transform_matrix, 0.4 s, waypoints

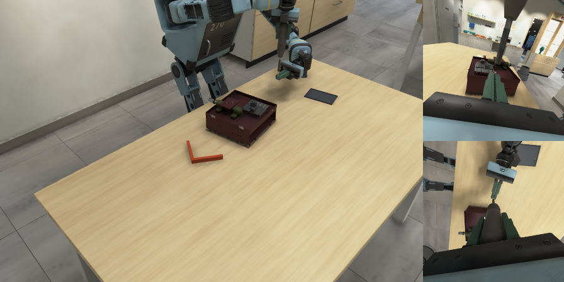R 463 -9 1129, 1 0 -100, 87 49 1, 36. L 463 2 924, -2 -100 -3, -100 2 1, 2. Base. Camera 1332 -1324 1768, -55 55 -62, 71 70 0
right matrix: -0.486 0.874 0.005 0.463 0.874 0.486 0.002 -0.009 -0.001 0.005 -1.000 1.129; gripper: 0.036
left matrix: 0.007 -1.000 -0.016 0.463 -0.032 0.016 -0.999 0.002 0.999 0.008 -0.032 0.924; gripper: 0.002
base: 0.000 0.000 0.000

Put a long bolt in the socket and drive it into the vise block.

right matrix: -0.489 0.872 0.009 0.463 0.872 0.489 0.004 -0.009 -0.001 0.009 -1.000 1.117; gripper: 0.000
left matrix: 0.011 -1.000 -0.018 0.462 -0.033 0.018 -0.999 0.002 0.999 0.012 -0.033 0.925; gripper: 0.000
base: 0.000 0.001 0.000
